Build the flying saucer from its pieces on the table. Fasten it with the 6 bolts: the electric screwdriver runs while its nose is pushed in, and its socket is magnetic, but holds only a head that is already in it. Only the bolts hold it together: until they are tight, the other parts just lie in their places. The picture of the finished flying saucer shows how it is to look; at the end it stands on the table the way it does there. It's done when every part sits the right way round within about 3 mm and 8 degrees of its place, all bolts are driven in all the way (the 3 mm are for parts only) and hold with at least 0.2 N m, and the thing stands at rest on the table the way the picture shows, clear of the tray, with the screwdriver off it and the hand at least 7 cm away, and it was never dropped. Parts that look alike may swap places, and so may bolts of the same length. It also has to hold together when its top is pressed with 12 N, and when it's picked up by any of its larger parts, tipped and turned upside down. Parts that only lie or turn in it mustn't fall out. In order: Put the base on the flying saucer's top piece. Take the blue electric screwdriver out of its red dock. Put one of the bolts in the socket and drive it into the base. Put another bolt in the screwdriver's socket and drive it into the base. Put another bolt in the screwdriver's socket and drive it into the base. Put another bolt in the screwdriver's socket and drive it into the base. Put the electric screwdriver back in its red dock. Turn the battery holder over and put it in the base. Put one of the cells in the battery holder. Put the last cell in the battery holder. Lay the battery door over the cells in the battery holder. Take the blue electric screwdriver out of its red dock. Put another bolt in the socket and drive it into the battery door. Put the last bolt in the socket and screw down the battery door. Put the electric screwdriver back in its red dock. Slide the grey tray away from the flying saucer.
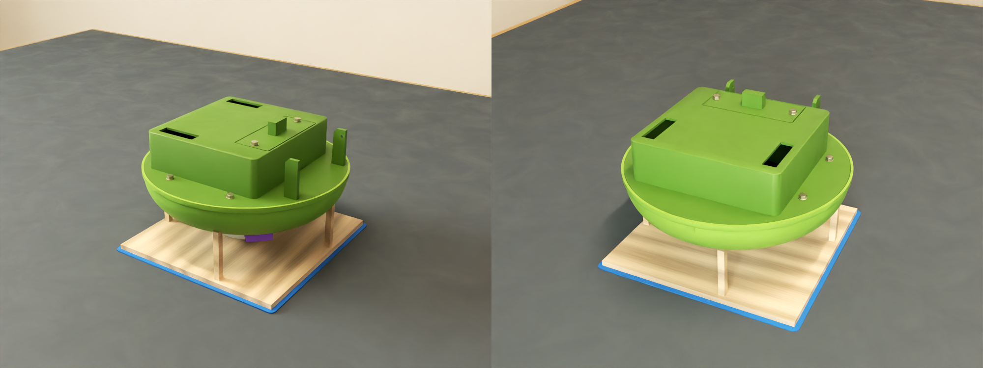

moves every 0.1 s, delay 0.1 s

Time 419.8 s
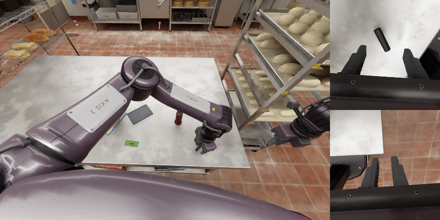C554 R613627297500600500600500500020e631546228 L546661306500600499511499401062e482555314 E510555

Re500498502 L501501501500541500500e504501497
L501499501500539500500e504500498
Re500497502 L501500500500535500500e503503498
L501500500500529500500
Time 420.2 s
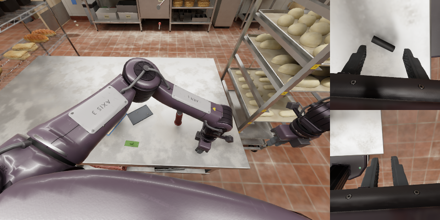C554 R613626297500600500600500500020e631545228 L547660307499600499458499409062e484553313 E510555

L500499500500520500500e502501498
L499500500500512500500
L499500500500506499500
hold
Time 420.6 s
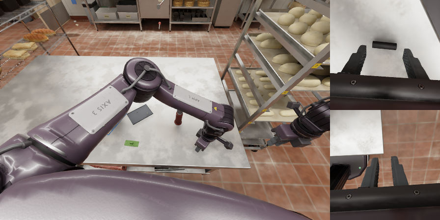C554 R613626297500600500600500500020e631544228 L548660307499600499431499428062e484553313 E510555

hold
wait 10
L499499499500500500496
L499502499
L499507499e503510498
